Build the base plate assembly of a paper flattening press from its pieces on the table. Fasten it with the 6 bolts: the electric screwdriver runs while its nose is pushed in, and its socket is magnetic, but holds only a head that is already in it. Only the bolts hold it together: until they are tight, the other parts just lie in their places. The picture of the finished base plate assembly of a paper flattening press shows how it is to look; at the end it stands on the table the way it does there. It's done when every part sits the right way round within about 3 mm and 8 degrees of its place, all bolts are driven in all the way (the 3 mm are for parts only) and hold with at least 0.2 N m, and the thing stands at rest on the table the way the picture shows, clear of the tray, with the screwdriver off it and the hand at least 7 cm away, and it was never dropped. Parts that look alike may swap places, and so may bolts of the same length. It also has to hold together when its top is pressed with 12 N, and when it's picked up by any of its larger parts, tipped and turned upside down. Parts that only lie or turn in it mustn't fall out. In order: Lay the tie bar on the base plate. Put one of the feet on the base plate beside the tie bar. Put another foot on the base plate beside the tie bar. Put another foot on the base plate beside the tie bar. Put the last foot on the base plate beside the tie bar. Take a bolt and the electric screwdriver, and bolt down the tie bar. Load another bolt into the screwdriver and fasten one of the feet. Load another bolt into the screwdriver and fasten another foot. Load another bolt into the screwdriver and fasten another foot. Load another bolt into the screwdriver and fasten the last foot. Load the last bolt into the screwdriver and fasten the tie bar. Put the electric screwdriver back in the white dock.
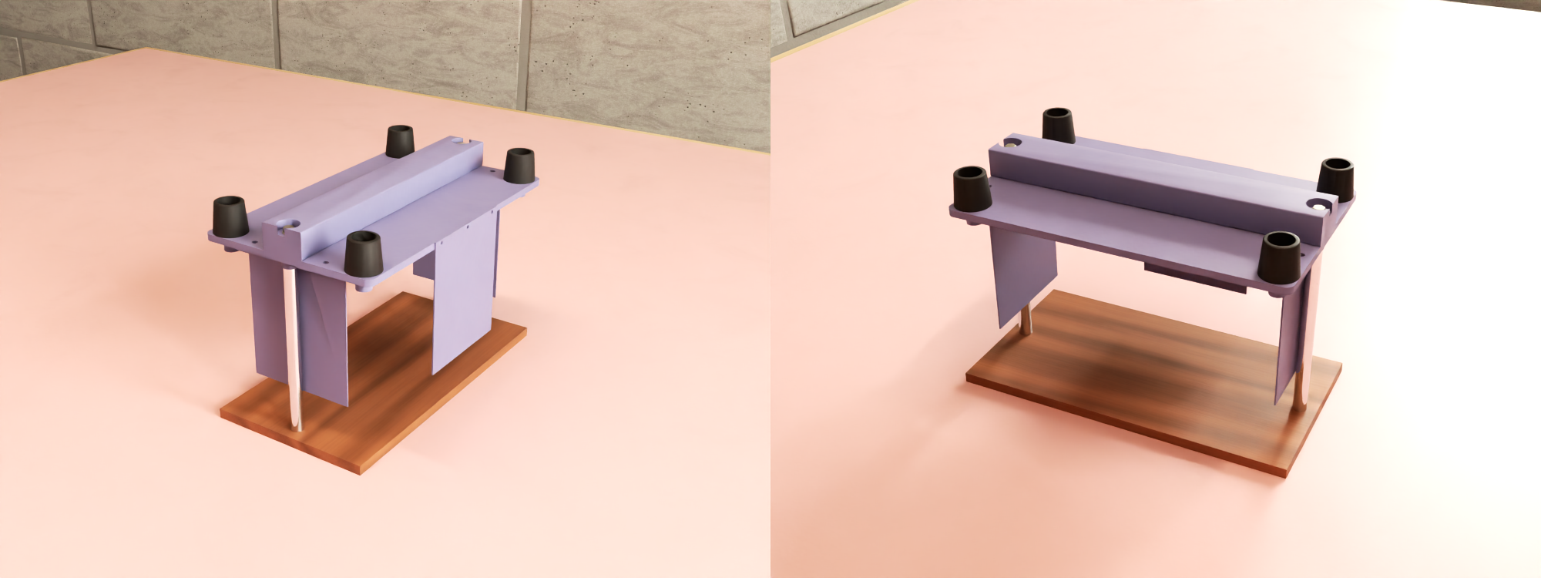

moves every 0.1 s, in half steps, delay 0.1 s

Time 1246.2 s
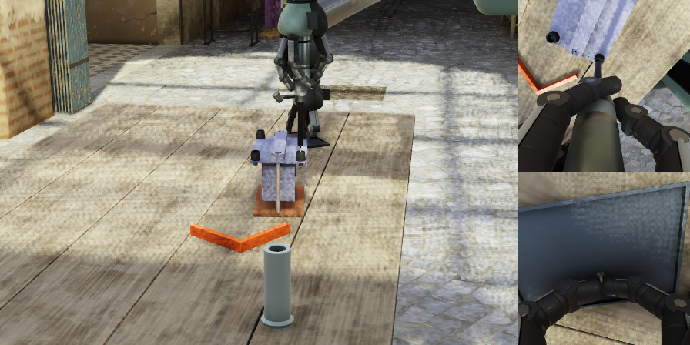C517 R528646793499600504470496595000t500491629i523590639m500505631r477588639e591536781 L517580645502600499594498533024t500515644i523506643m500474648r477506643e513477579

hold
L503500497
L503502497
L503502497
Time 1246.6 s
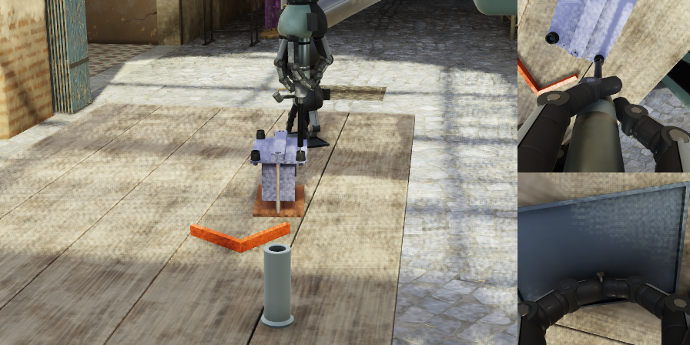C517 R528646793499600504470496595000t500491629i523590639m500505631r477588639e591536781 L517581645502600499594498533024t500515644i523506643m500474648r477506643e512477579

L503502497
L503502497
L503502497
L503502497
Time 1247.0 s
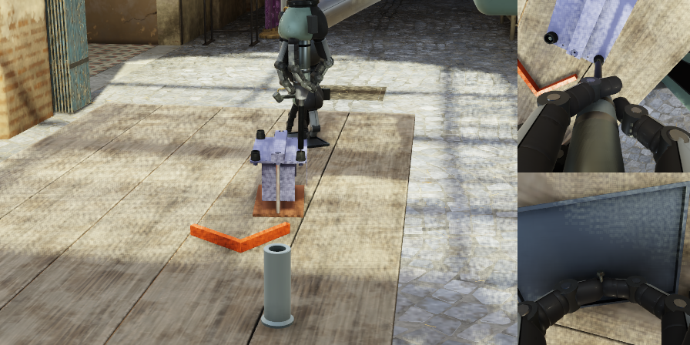C517 R528646793499600504470496595000t500491629i523590639m500505631r477588639e591536781 L517582645502600499594498533024t500515644i523506643m500474648r477506643e512478579

L501502499
hold
L500500497
L501502499
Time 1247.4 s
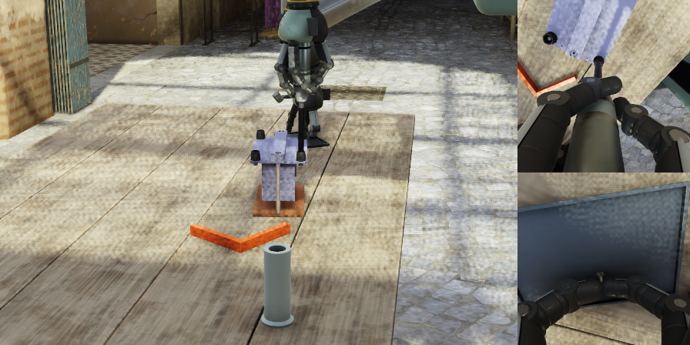C517 R528646793499600504470496595000t500491629i523590639m500505631r477588639e591536781 L517583645503600499594498533024t500515644i523506643m500474648r477506643e512478580

L501502499
R501498499 L501498499
Li500501499
Rt500504497i500498501m500496498r500499501
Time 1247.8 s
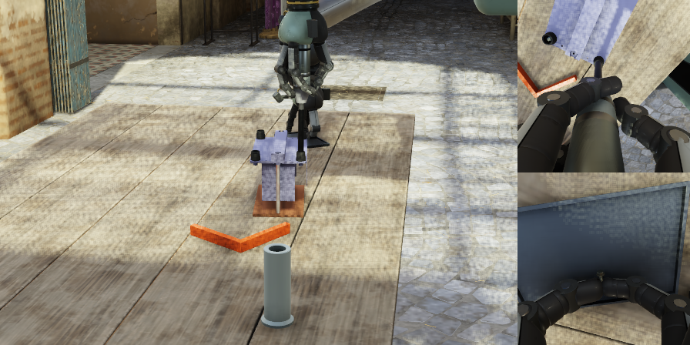C517 R528646793499600504470496595000t500491629i523590639m500505631r477588639e591536781 L517583645503600499594498533024t500515644i523506643m500474648r477506643e512479580

Rt500505496i500496502m500495497r500498502
Ri500494503m500494497r500497502
Ri500494504r500494503
Rt500504497i500496503m500497499r500496502
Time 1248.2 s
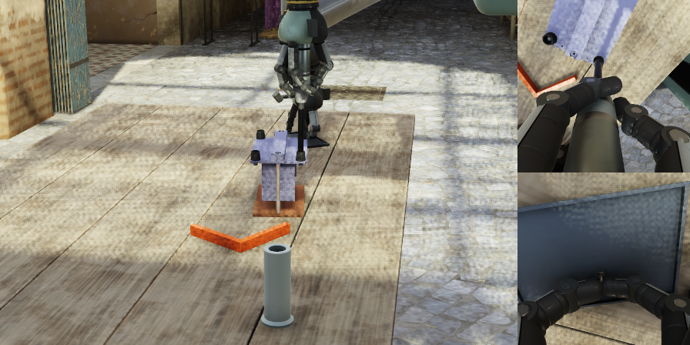C517 R528645793499600504470496595000t500491629i523587641m500505631r477586641e591535781 L517583645502600499594498533024t500515644i523506643m500474648r477506643e512479580

Ri500498501r500499501 Li500501500
Ri500499500r500501500
Ri500501500
Ri500501500r500501499
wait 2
Ri500500499
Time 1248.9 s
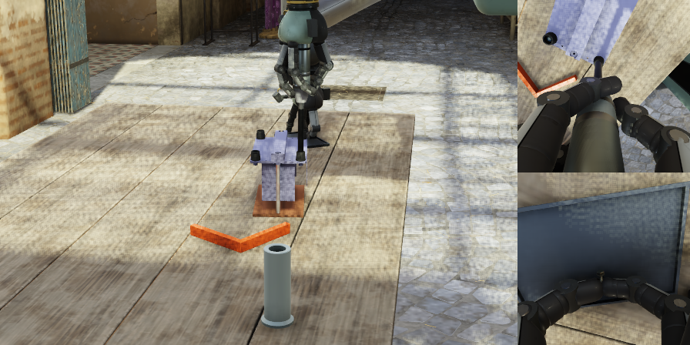C517 R528646793499600504470496595000t500491629i523589640m500505631r477588639e591536781 L517583645502600499594498533024t500515644i523506643m500474648r477506643e512479580

hold
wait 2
Ri500500501
hold
hold
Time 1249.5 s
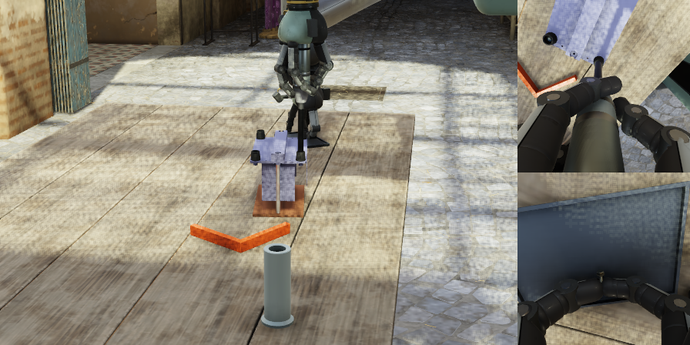C517 R528646793499600504470496595000t500491629i523590639m500505631r477588639e591536781 L517583645502600499594498533024t500515644i523506643m500474648r477506643e512479580

hold
Ri500500499
hold
Ri500499500
hold
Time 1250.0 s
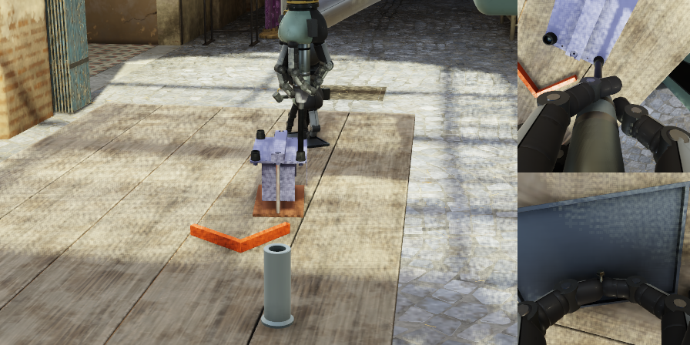C517 R528646793499600504470496595000t500491629i523589639m500505631r477588639e591536781 L517583645502600499594498533024t500515644i523506643m500474648r477506643e512479580

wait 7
L503498497
L503504497
L504508496
L504510496
hold
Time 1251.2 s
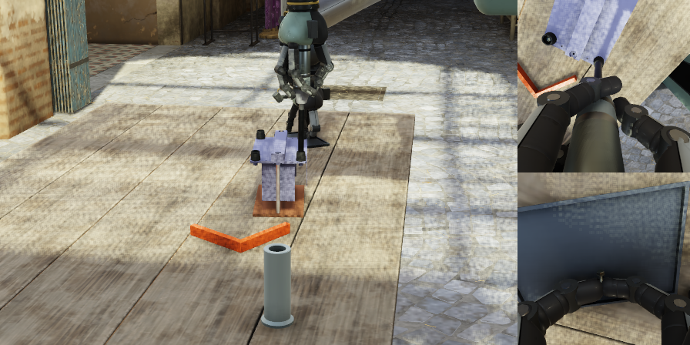C517 R528646793499600504470496595000t500491629i523589639m500505631r477588639e591536781 L517584645502600500594498533024t500515644i523506643m500474648r477506643e512479580

hold
L503506497
hold
L503508497
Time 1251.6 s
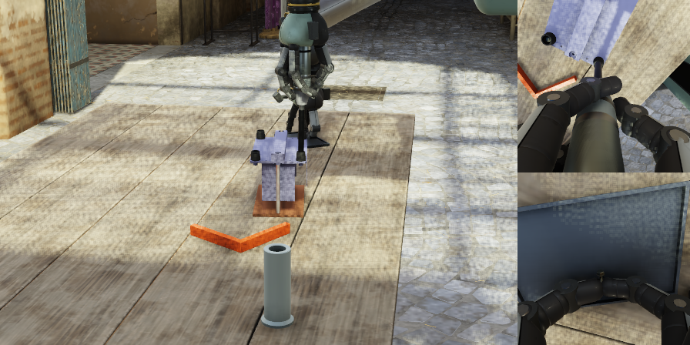C517 R528646793499600504470496595000t500491629i523589639m500505631r477588639e591536781 L517584645502600500594498533024t500515644i523506643m500474648r477506643e512480580

hold
L503506494
L503506494
L503508494
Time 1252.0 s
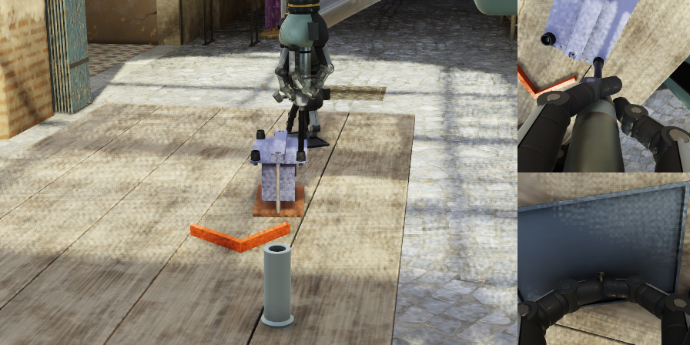C517 R528646793499600504470496595000t500491629i523589639m500505631r477588639e591536781 L517585645502600500594498533024t500515644i523506643m500474648r477506643e512480580

hold
L504508496
hold
hold
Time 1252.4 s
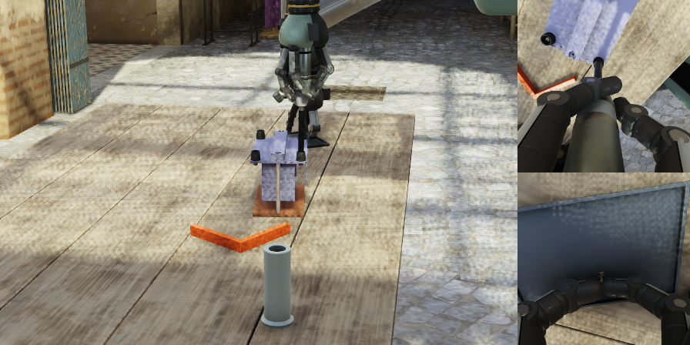C517 R528646793499600504470496595000t500491629i523589639m500505631r477588639e591536781 L517585645502600500594498533024t500515644i523506643m500474648r477506643e512480579

L504508498i500502499
hold
L501508499
hold
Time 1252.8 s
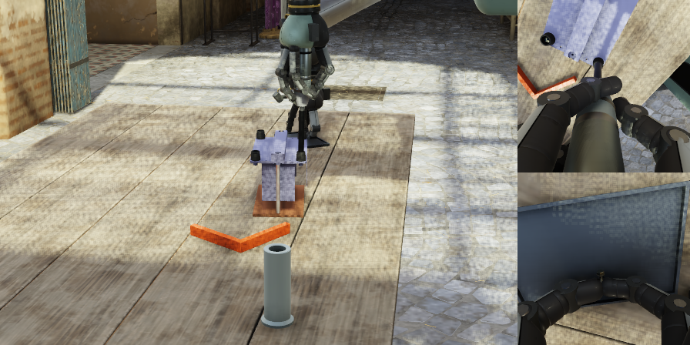C517 R528646793499600504470496595000t500491629i523589639m500505631r477588639e591536781 L517585645502600500594498533024t500515644i523506643m500474648r477506643e512480580

hold
L501508496
hold
L500508494
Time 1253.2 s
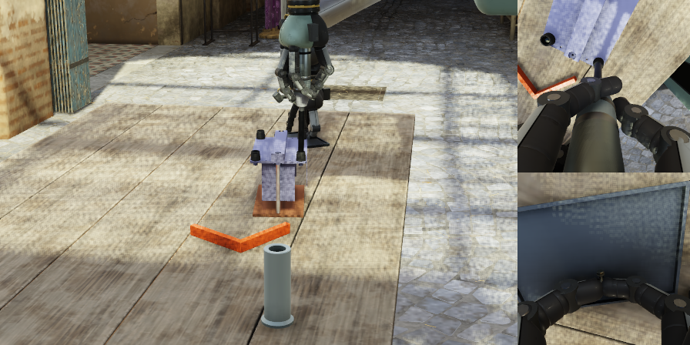C517 R528646793499600504470496595000t500491629i523589639m500505631r477588639e591536781 L517585645502600499594498533024t500515644i523506643m500474648r477507643e512480580

hold
L503508494i500501499
hold
hold
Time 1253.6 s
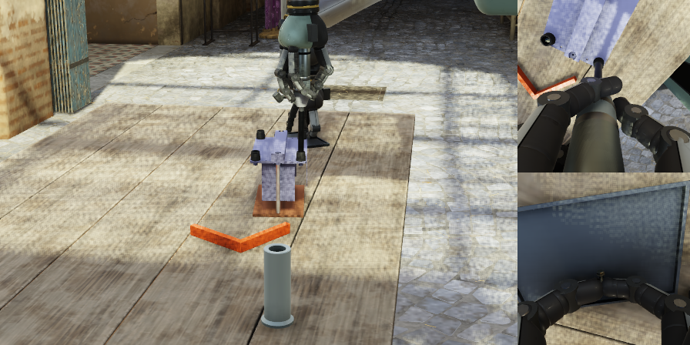C517 R528646793499600504470496595000t500491629i523589639m500505631r477588639e591536781 L517585645502600500594498533024t500515644i523506643m500474648r477507643e512480580

hold
L503508497i500501500
hold
hold
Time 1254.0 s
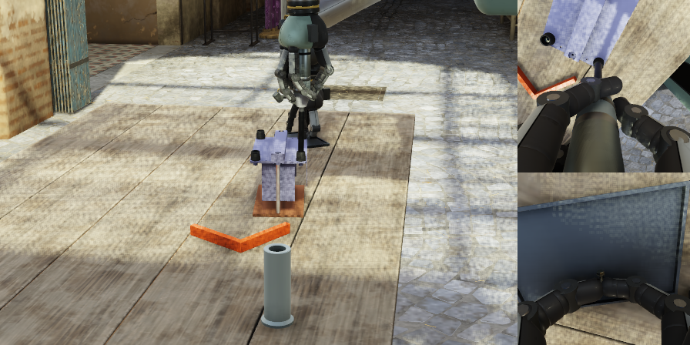C517 R528646793499600504470496595000t500491629i523589639m500505631r477588639e591536781 L517585645502600500594498533024t500515644i523506643m500474648r477507643e512480580

hold
hold
Le486600476
hold
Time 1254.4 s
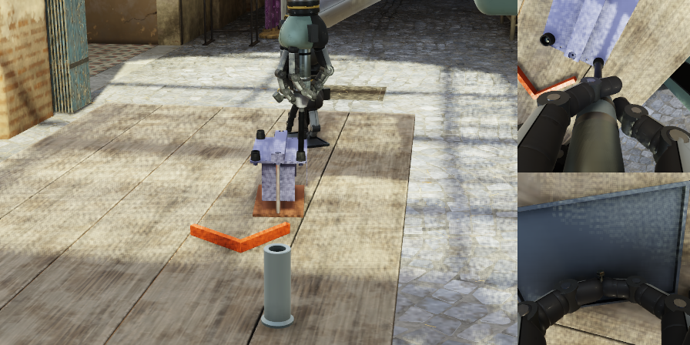C517 R528646793499600504470496595000t500491629i523589639m500505631r477588639e591535781 L517585645502600499595498533024t500515644i523506643m500474648r477507643e510488578

L501510493
hold
Lt500482491
hold
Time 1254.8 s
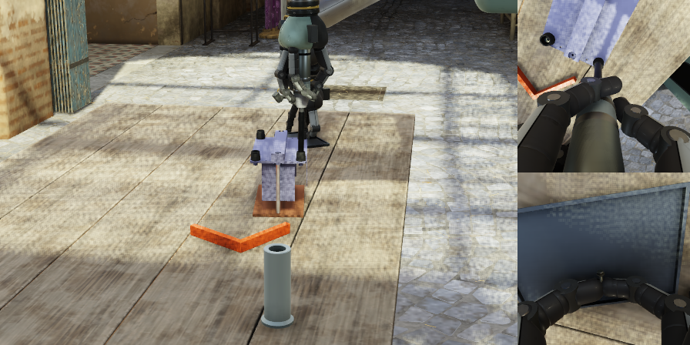C517 R528646793499600504470496595000t500491629i523589639m500505631r477588639e591535781 L517586645502600500594498533024t500515644i523506643m500474648r477507643e510492577

L501508496
hold
hold
L504508496r500501500
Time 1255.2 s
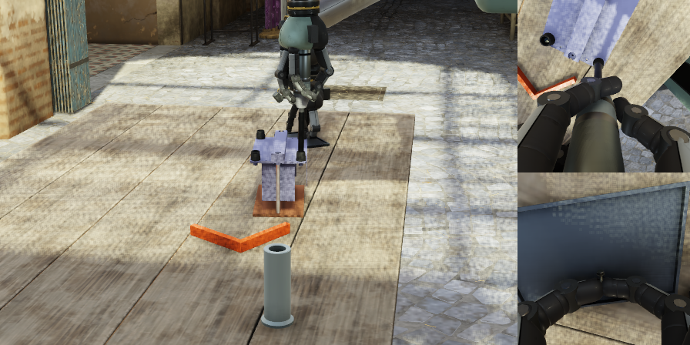C517 R528646793499600504470496595000t500491629i523589639m500505631r477588639e591535781 L517586645502600500594498533024t500515644i523506643m500474648r477507643e510492577

hold
hold
L501508496
Lr500502499
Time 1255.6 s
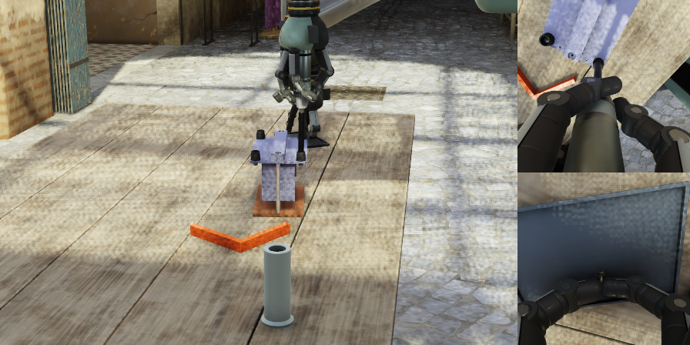C517 R528646793499600504470496595000t500491629i523589639m500505631r477588639e591535781 L517586645502600500594498533024t500515644i523506643m500474648r477506643e510493577

Lm500527491
hold
hold
L503508497
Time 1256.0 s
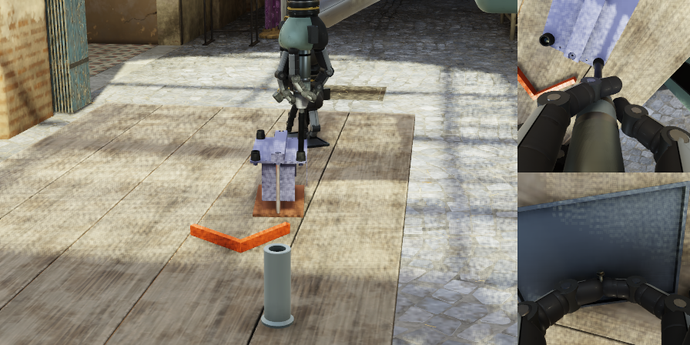C517 R528646793499600504470496595000t500491629i523589639m500505631r477588639e591535781 L517586645502600500594498533024t500515644i523506643m500474648r477507643e510493577

hold
R501494499
R501488499
R501478493500500503500 L503508494
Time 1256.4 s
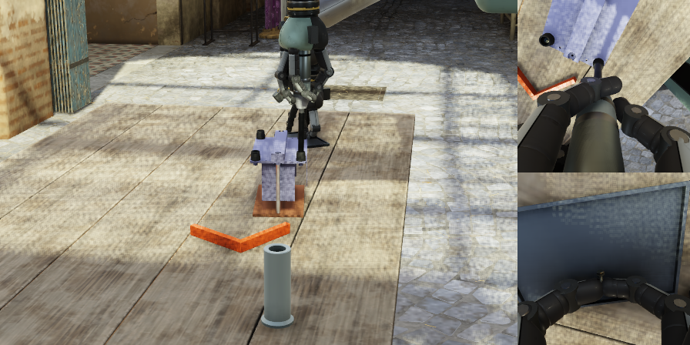C517 R528645793499600504470496595000t500491629i523589639m500505631r477588639e591535781 L517586645502600500594498533024t500515644i523506643m500474648r477507643e510493577

R499466486497498506500 Lt500482492
R497462468492494514500 L504508496
R492462444488488527500 Li500502499r500499500
R492464424484482537500 Lr500501499
